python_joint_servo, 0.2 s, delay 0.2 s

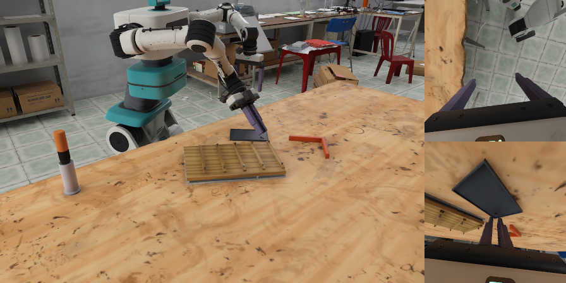R joints 101 10 -128 105 -127 80 -45, 536 -123 35, 63 -33 -70, 46 89 0, 13. L joints 106 67 -115 122 -91 78 -50, 376 299 62, 0 1 -100, -97 23 0, 116. Torso joints 291. Base. Camera 751 -1279 580, -30 84 -45, 94 34 0
right.servo_j([1.758, 0.169, -2.241, 1.826, -2.222, 1.399, -0.790])
right.gripper.move(0.013)
left.servo_j([1.844, 1.178, -2.010, 2.127, -1.587, 1.361, -0.878])
left.gripper.move(0.116)
torso.move(0.291)
base.move(0.000, 0.000, 0.000)

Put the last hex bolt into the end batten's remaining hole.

right.servo_j([1.754, 0.170, -2.243, 1.825, -2.224, 1.397, -0.789])
right.gripper.move(0.014)
